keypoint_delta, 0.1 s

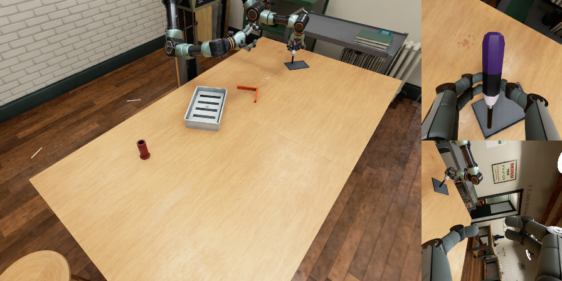R 230 513 1215, 87 -4 49, 3 -99 -13, 40, tips 0 -29 129, 12 28 131, -12 28 131. L 580 791 1646, 11 91 40, 97 -1 -24, 24, tips 0 21 145, 12 -21 146, -12 -21 146. Base. Camera 877, -1 72 69, 100 1 0

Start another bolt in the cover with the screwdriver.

R500500500499504500499495499t500500500i500500500m500500500 L499490498488498506516498499t500477491i500518493m500518493 B500500500
